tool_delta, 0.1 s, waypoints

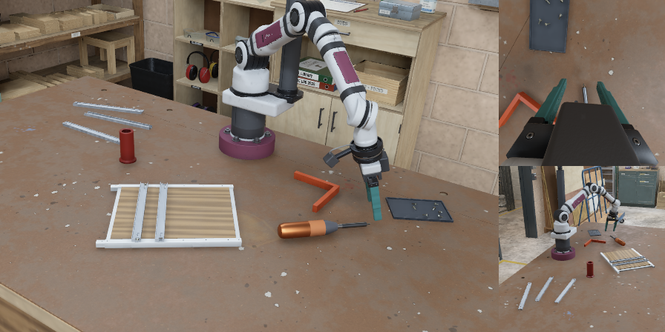R 325 621 1039, 29 95 10, 0 10 -99, 60. Camera 690, 3 46 89, 100 -6 0

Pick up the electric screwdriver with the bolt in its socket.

R485502482507509545501
